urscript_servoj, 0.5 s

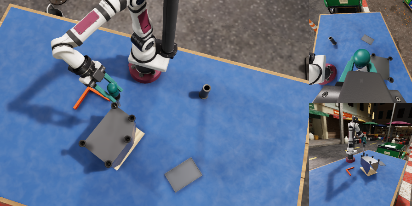R joints 31 -2 101 -1 116 -148, 292 -4 391, 15 62 -77, 97 -23 0, 34. Camera 560 228 1307, -29 -10 -95, -29 96 -1
servoj([0.5457, -0.0380, 1.7594, -0.0182, 2.0258, -2.5829])
rq_move(147)

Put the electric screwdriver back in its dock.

servoj([0.1683, -0.0726, 1.9038, 0.1157, 1.8103, -2.4588])
rq_move(178)
